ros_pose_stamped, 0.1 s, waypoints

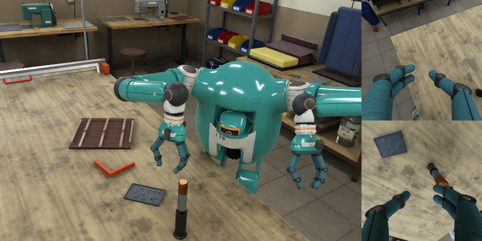R 546 -143 275, 15 -2 -99, 11 99 -1, 46, tips 0 -32 146, 12 31 147, -12 31 147. L 496 279 283, 47 21 -86, 39 -92 -1, 28, tips 0 23 146, 12 -22 147, -12 -22 147. Base. Camera 1363 127 890, -85 -25 -47, -30 95 5
right_pose: {position: {x: 0.5462, y: -0.1431, z: 0.2752}, orientation: {x: 0.057, y: 0.996, z: -0.008, w: 0.075}}
right_gripper: {position: 0.0460}
right_thumb: {thumb_x: 0.0000, thumb_y: -0.0323, thumb_z: 0.1456}
right_index: {index_x: 0.0115, index_y: 0.0308, index_z: 0.1467}
right_middle: {middle_x: -0.0115, middle_y: 0.0308, middle_z: 0.1467}
left_pose: {position: {x: 0.4963, y: 0.2794, z: 0.2832}, orientation: {x: -0.944, y: -0.193, z: -0.260, w: 0.057}}
left_gripper: {position: 0.0276}
left_thumb: {thumb_x: 0.0000, thumb_y: 0.0228, thumb_z: 0.1457}
left_index: {index_x: 0.0115, index_y: -0.0218, index_z: 0.1465}
left_middle: {middle_x: -0.0115, middle_y: -0.0218, middle_z: 0.1466}
base: {forward: 0.0000, left: 0.0000, turn_left: 0.000}

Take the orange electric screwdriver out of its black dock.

right_pose: {position: {x: 0.5681, y: -0.0861, z: 0.2762}, orientation: {x: 0.047, y: 0.999, z: 0.000, w: 0.003}}
right_gripper: {position: 0.0498}
right_thumb: {thumb_x: 0.0000, thumb_y: -0.0333, thumb_z: 0.1456}
right_index: {index_x: 0.0115, index_y: 0.0324, index_z: 0.1467}
right_middle: {middle_x: -0.0115, middle_y: 0.0315, middle_z: 0.1467}
left_pose: {position: {x: 0.4810, y: 0.3361, z: 0.2846}, orientation: {x: -0.935, y: -0.101, z: -0.339, w: 0.035}}
left_gripper: {position: 0.0278}
left_thumb: {thumb_x: 0.0000, thumb_y: 0.0230, thumb_z: 0.1460}
left_index: {index_x: 0.0115, index_y: -0.0223, index_z: 0.1467}
left_middle: {middle_x: -0.0115, middle_y: -0.0223, middle_z: 0.1468}
base: {forward: 0.0001, left: 0.0004, turn_left: 0.000}
